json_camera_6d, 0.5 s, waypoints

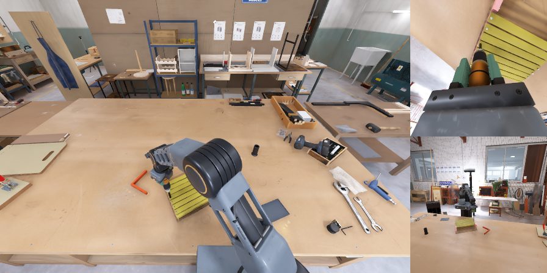R -204 206 723, -14 71 69, 47 -57 67, 35. Base. Camera 1620, 0 -76 -65
{"arm": {"position": [-0.204, 0.206, 0.723], "rotation": [-0.870, -0.423, 0.252, 0.471, -0.569, 0.674], "gripper": 0.035}, "base": [0.000, 0.000, 0.000]}

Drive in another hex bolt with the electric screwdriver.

{"arm": {"position": [-0.210, 0.186, 0.721], "rotation": [-0.865, -0.436, 0.249, 0.479, -0.569, 0.668], "gripper": 0.024}, "base": [0.000, 0.000, 0.000]}
